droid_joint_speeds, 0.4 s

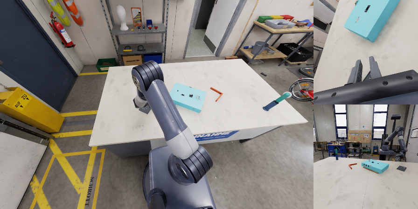R joints -30 60 90 -80 52 -7, 567 89 109, 54 -58 -60, -84 -35 -41, 20. Torso joints 545. Base. Head -6 54. Camera 14 147 801, 58 -6 -81, -10 -99 0

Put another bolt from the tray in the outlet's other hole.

[-0.25, 0.16, 0.09, -0.56, 0.09, -0.26, 0.82, 0.000, 0.000, 0.000, 0.000, 0.00, 0.00]
